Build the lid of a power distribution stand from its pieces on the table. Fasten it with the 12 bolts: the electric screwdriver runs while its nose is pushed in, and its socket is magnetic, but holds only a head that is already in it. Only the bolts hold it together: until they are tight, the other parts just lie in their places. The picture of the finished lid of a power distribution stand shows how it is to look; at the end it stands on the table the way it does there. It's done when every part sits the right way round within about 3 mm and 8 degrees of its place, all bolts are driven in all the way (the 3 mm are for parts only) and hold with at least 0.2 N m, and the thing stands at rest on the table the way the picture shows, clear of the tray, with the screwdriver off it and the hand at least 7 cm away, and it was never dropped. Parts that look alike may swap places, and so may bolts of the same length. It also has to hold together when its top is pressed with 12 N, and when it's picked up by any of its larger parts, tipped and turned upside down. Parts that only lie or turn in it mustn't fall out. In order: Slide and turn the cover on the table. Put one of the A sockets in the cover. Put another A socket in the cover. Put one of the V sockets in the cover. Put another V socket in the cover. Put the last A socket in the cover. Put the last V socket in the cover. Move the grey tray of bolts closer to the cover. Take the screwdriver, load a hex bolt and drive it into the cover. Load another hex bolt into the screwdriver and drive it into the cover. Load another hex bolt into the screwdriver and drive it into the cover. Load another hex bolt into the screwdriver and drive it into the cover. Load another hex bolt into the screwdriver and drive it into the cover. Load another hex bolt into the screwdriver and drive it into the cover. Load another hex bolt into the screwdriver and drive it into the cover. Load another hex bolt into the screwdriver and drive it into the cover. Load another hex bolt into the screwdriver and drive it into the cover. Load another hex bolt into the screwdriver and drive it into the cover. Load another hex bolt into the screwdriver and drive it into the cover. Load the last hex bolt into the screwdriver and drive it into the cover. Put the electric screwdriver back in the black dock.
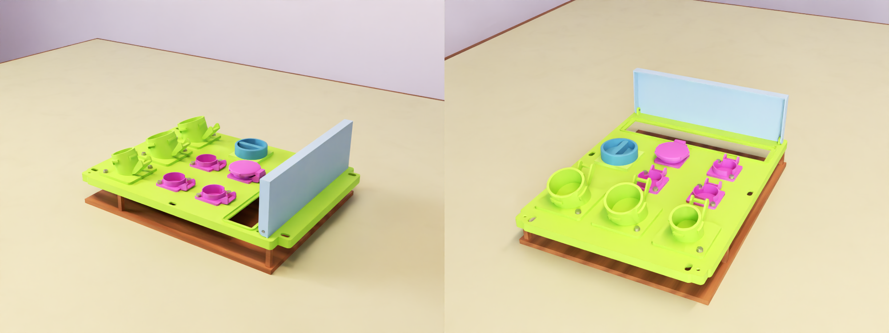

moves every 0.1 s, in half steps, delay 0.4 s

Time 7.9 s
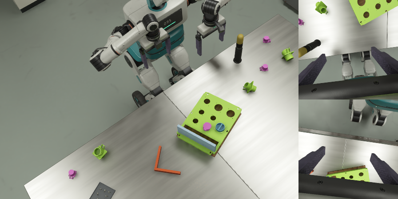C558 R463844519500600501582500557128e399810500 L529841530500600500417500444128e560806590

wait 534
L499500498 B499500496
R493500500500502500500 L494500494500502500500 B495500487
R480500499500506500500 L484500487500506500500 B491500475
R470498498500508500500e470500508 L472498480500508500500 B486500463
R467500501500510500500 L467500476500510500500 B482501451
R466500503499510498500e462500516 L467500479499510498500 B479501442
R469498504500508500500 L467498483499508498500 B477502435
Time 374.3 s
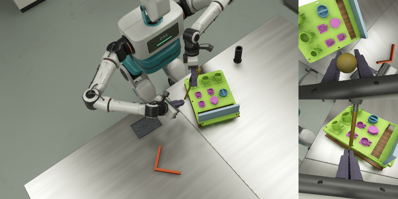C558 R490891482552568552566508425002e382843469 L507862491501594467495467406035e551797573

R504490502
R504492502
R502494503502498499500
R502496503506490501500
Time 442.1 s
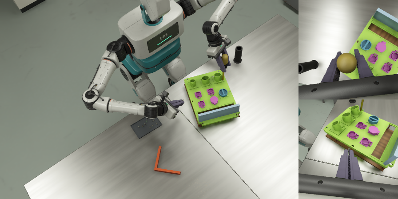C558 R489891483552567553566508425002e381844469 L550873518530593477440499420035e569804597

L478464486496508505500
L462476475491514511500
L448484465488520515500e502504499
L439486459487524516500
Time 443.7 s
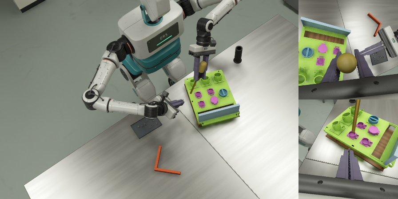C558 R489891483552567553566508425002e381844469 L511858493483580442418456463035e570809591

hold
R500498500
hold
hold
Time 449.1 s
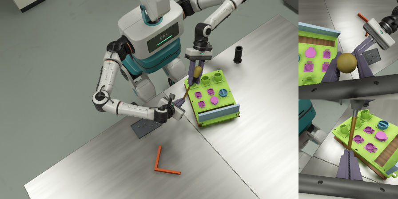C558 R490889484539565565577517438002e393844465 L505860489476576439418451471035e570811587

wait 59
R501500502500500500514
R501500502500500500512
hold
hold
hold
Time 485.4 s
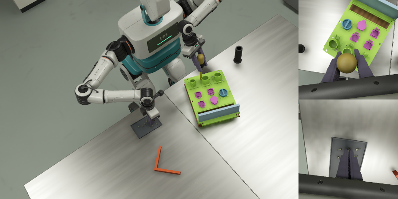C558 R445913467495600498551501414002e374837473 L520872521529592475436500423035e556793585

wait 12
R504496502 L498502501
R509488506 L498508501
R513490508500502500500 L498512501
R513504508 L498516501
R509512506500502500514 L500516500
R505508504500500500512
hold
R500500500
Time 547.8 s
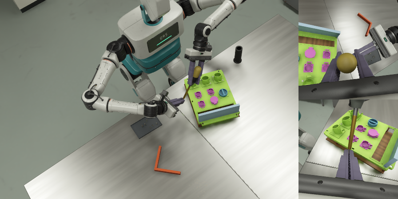C558 R490890484554565554565509424002e381845469 L504860489477576440418451471035e570811586

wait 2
R502500499
R503500498
R504500499
R503500501
R502500499
R503500498
hold
R501498502
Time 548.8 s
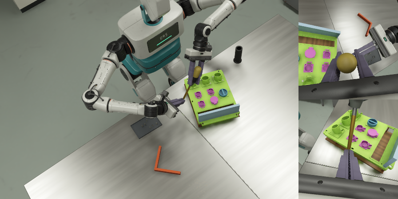C558 R490890484554565554565509424002e381845469 L505860489477576440418452471035e570811586

R498498504
hold
R498498501496510498500
R498498501492516496500
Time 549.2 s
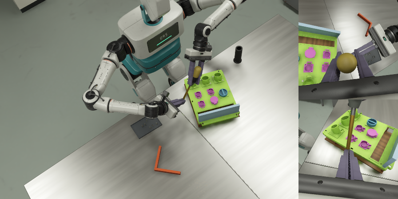C558 R491890484554565554565509424002e382845469 L504860489477576440418452471035e570811586

R498498501499504498500
R500498500507486503500
R502500499512478507500e547496483
R501500502512480507500
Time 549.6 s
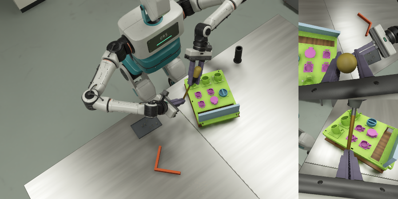C558 R491890484556565551562507422002e380845469 L505860489476576440418451471035e570811586

R501498502503494501500
R500500500494512494500
R500498500494514494500
hold
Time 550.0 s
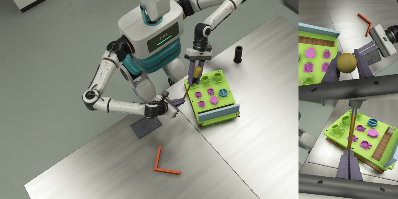C558 R490890484552564556567511426002e383844468 L505860489477576440418451470035e570810586

hold
R500498500500500500500
hold
hold
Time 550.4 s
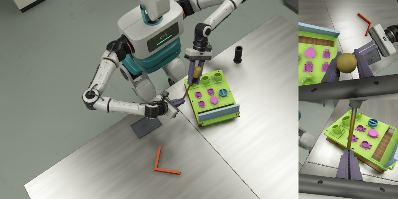C558 R490890484554564554565509424002e381844469 L504860489476576440418451471035e570810586

hold
hold
hold
hold
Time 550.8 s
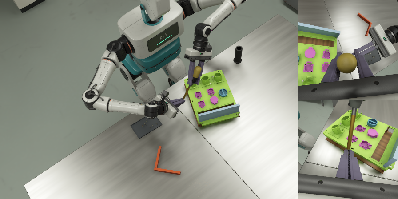C558 R490890484554565554565509424002e381844469 L504860489476576440418451471035e570810586

hold
hold
R497498502
R494498502
hold
R497498502
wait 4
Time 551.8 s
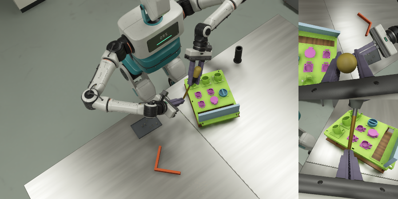C558 R490889484555564554565509424002e381844469 L504860489476576440418451471035e570810586

R500502500
R502502499497504499500
R502502499493512497500
R499502498493512497500
R500500500501498502500
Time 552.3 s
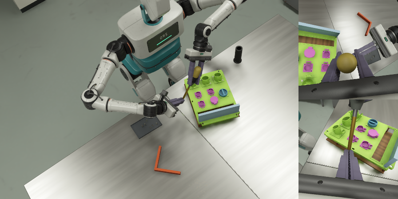C558 R490889485555564554564509424002e380844469 L504860489476576440418451471035e570811586

R500502500509482506500
R501502502512476507500
R500500500508484504500
R500500500497502499500
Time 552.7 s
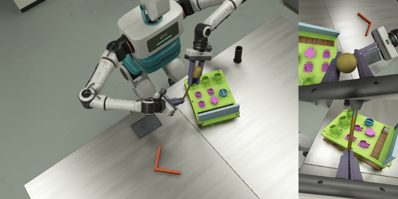C558 R490889484559565548560505420002e377844470 L504860489476576440418451471035e570811586

R498500501492514496500
R498500501
hold
hold
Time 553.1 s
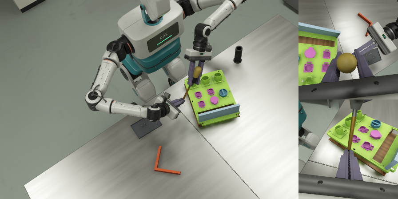C558 R490889484549563560569513429002e385845467 L504860489477576440418452470035e570810586

hold
hold
hold
hold
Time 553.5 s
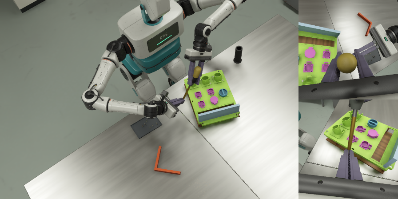C558 R490889484554564554565509424002e381844469 L504860489476576440418451470035e570810586

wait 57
R500502500498502501514
R500502500498502501512
hold
hold
hold
hold
R496496498 L501496504500498500500
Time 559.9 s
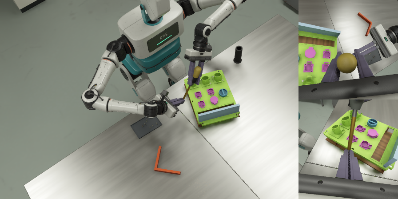C558 R490889484555565553564509424002e381844469 L504860489477576440418452470035e570810586

R488488489497498499500 L506488513504496499500
R479486483492492498500 L507484524512488497500
R473496482481482496500 L498494540523476492500
R469508482465470494500 L491508554530464484500
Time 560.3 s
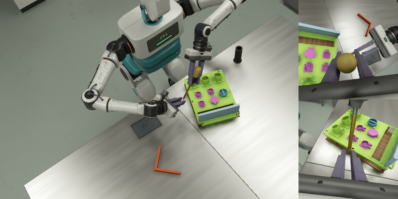C558 R490890484554565553564509424014e381844469 L504860489477576440418451471035e570810586

R461518481451456492500 L490516567534454479500e426428475
R454522478445446493500e497484502 L490518574533450478500
R451522473446440495500 L489518577532448476500
R452522472448438498500 L488520573527452475500
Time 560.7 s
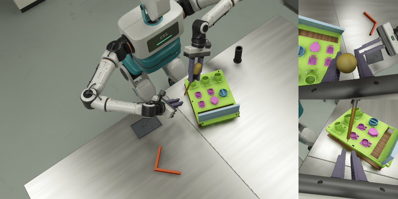C558 R487888482553567553568505427014e379843470 L506858493482580443419455462035e567805586

R452522472452436501500 L488524558519462478500e420470474
R452520475455432504500e504488499 L493526541512472482500
R452520475458430509500 L499532520506486491500
R453520473462430511500 L502530506
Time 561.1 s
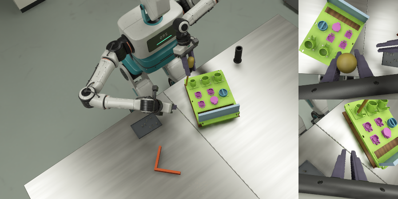C558 R476892476538584540590476464014e378841470 L503862510516593467437484424035e549789580

R452522475467428515500 L503518501501500502500
R453520476471430517500
R461516478477442516500
R471518486484458513497e503494501
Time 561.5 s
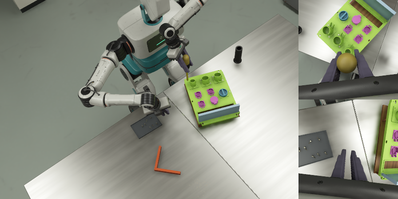C558 R465897470520595523594475522014e379839470 L502868519535592482454500411035e536785574

R484526491493478507500
R495524496498492504500
hold
R500504500
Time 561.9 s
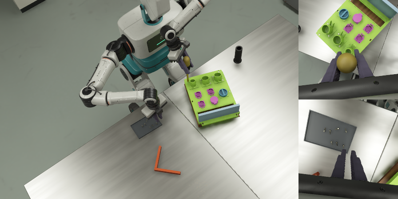C558 R456901465501600506572495569014e380839469 L502871519534592483455500411035e537786573

hold
hold
hold
hold
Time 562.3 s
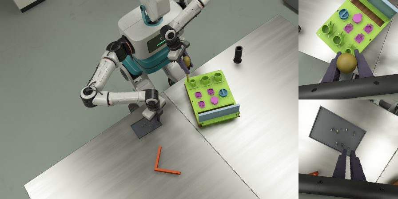C558 R453906464497600503564500577011e381839469 L502871519534592483454500411035e537787574

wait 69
R498506504
R489516509500502500500 L503498501
R486524512500504500500 L504500499
R488526511500504500500 L502502499
R493524507500504500500 L500502500
R495520503 L500502500
